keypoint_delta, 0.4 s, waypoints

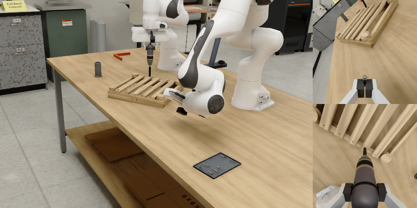R -22 440 1864, 0 100 0, -99 0 -13, 35. L 111 555 1366, -40 33 86, 83 52 19, 2. Camera 658, 1 38 92, 100 -3 0

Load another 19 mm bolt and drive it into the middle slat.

R501504501465500495534500504 L478521577491419514496439508
